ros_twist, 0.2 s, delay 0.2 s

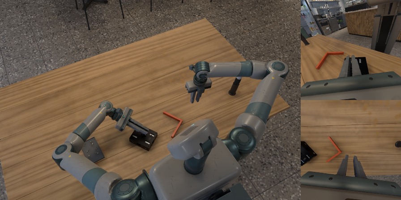R 473 -330 176, 0 0 -100, -17 -98 0, 21. L 457 -11 93, -66 -62 -42, -68 73 -1, 8. Base. Camera -162 278 1403, 50 -26 -83, -45 -90 1

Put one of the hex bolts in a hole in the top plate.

right_twist: {linear: {x: 0.000, y: 0.000, z: 0.000}, angular: {x: 0.00, y: 0.00, z: 0.00}}
right_gripper: {position: 0.021}
left_twist: {linear: {x: 0.001, y: 0.000, z: -0.007}, angular: {x: 0.00, y: 0.00, z: 0.00}}
left_gripper: {position: 0.000}
cmd_vel: {linear: {x: 0.000, y: 0.000}, angular: {z: 0.00}}
